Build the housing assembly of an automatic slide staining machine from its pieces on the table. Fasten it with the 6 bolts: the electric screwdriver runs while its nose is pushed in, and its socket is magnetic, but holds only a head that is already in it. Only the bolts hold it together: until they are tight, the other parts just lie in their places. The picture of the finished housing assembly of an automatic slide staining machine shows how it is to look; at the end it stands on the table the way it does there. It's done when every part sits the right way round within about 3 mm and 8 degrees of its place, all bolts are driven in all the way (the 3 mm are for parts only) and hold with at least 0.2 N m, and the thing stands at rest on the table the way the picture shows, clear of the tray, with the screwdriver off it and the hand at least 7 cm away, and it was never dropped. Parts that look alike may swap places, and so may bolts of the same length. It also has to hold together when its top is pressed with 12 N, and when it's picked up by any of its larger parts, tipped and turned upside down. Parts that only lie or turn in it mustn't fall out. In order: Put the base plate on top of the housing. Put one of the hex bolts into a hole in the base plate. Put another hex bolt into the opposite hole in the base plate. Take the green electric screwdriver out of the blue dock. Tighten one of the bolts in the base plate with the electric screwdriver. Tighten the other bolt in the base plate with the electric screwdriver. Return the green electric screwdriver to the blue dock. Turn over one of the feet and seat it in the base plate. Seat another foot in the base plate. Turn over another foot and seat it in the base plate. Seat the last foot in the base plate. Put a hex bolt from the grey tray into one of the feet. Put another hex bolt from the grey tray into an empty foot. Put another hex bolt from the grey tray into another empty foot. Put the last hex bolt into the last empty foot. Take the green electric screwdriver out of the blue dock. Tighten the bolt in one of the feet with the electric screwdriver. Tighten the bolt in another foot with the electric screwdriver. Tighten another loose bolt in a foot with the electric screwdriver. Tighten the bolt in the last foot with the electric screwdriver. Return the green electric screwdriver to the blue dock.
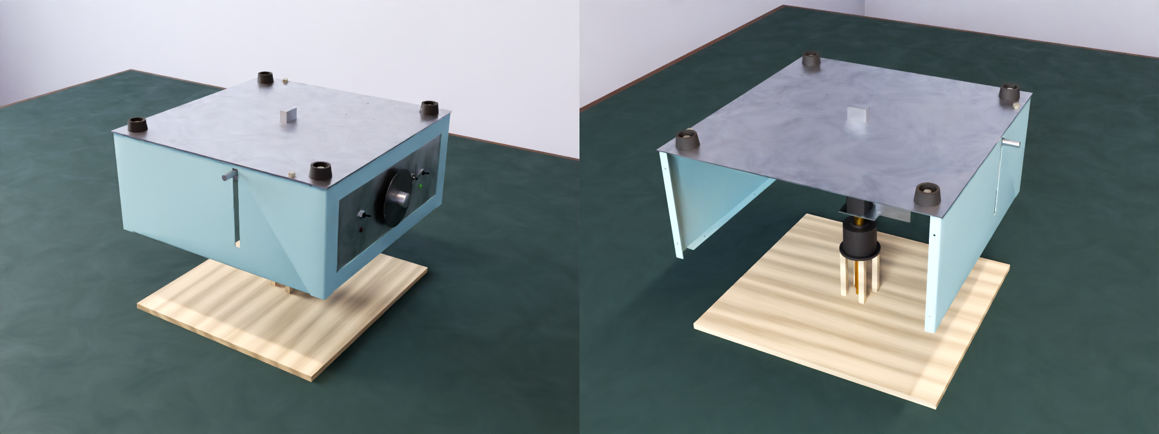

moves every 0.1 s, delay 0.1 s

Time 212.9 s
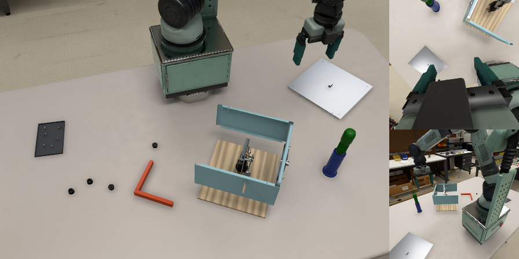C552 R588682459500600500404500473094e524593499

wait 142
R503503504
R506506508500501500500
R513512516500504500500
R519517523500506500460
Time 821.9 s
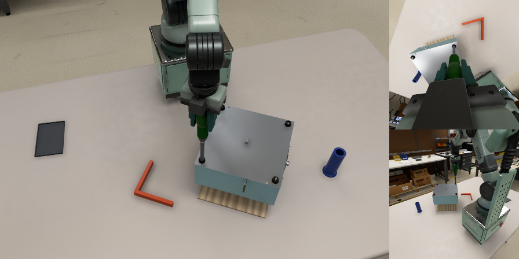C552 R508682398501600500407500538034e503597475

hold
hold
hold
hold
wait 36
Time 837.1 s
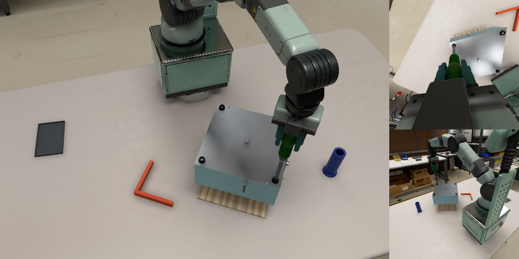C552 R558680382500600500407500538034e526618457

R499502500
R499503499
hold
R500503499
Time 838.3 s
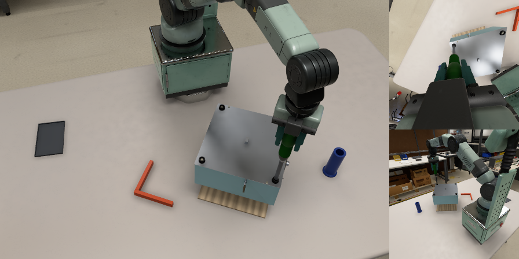C552 R558680382501600500407500538034e526618457

R499500498
R500499499
hold
R500498500
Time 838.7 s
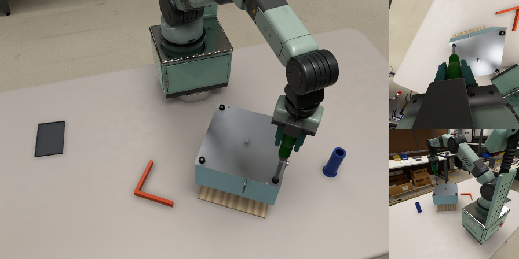C552 R558680382500600501407500538034e526619456

hold
hold
hold
hold
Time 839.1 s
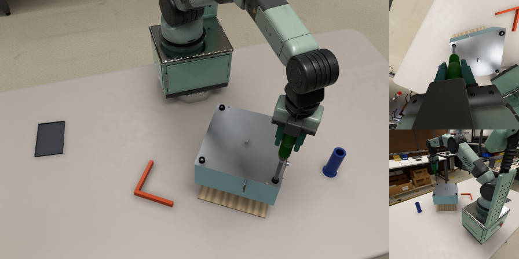C552 R558680382500600501407500538034e526619457

hold
hold
hold
hold
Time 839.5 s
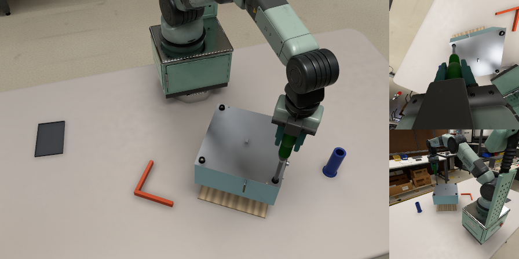C552 R558680382500600501407500538034e526619457

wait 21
R500499500499500500500
hold
hold
R500501501
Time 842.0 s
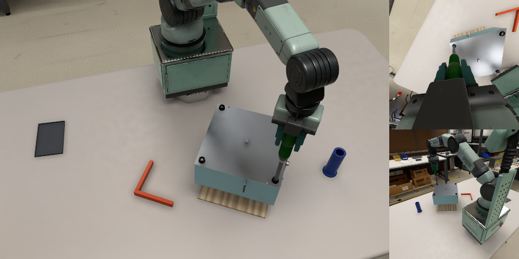C552 R558680381500600500407500538034e526618457

R500502501
hold
R500502500
hold
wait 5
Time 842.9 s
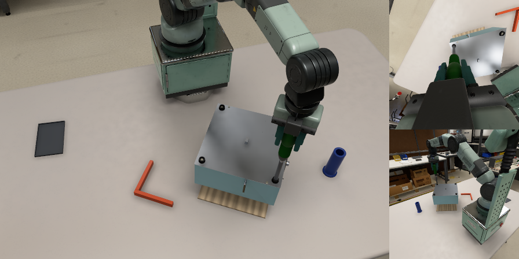C552 R558680382500600500407500538034e526618457

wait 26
R500501500
R500499500500499500500
R500496500
R498493501500494500500
R495491503500486500500
R492492504500479500500
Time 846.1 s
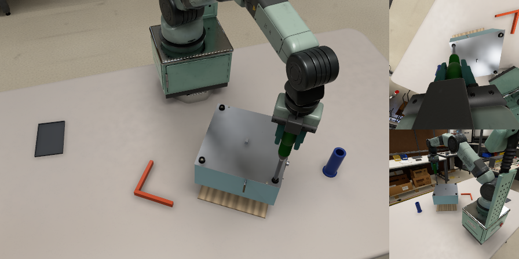C552 R557678382500600500405500532034e526618457

R490493505500475500500
R490494504500478500500
R492497504500483500500
R496499502501491500500
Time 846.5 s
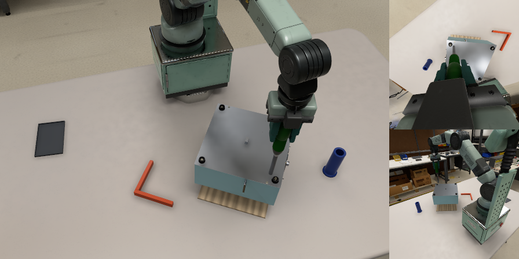C552 R553676384500600500400500501034e522614459

R499499501500496500500
hold
hold
hold
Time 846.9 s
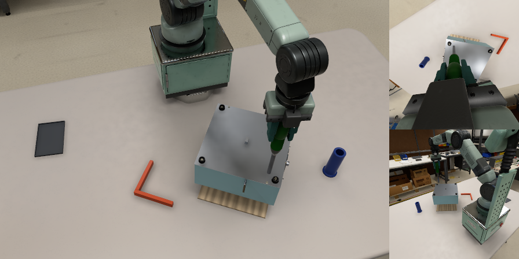C552 R553676384500600500400500495034e521613460

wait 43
R502500499
R504500498
R507501497
R510502496
R511504496
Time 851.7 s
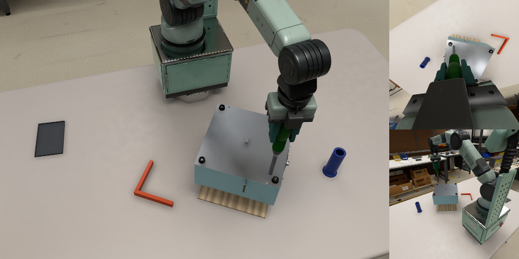C552 R554676383500600500400500495034e522614459

R509505497
R505503498
R502502499
R500502499
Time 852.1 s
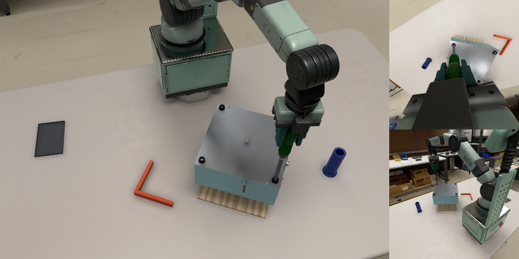C552 R558678382500600500400500495034e524617457

R500503500
R500503500
R500503500
R500503500
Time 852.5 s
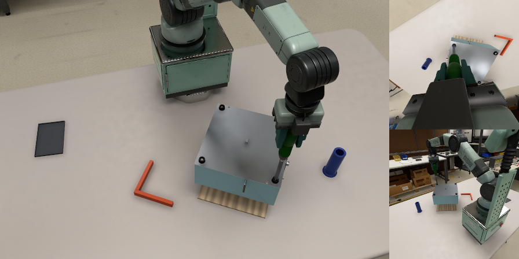C552 R558680382500600500400500495034e524618457

R500504501
hold
R500504500
hold
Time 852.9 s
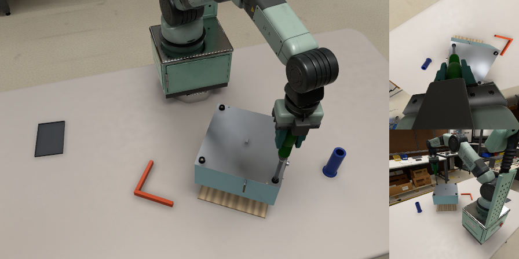C552 R558680382500600500400500495034e524617457

hold
R500503501
R499502500
hold
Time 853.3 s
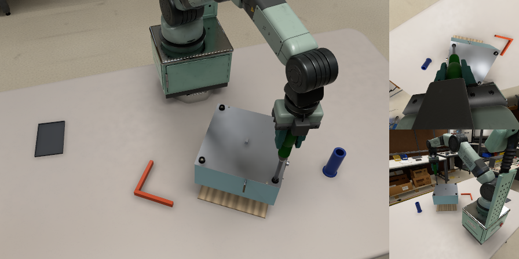C552 R558680382500600500400500495034e524617457

R499503499
R500503498
hold
R501503499
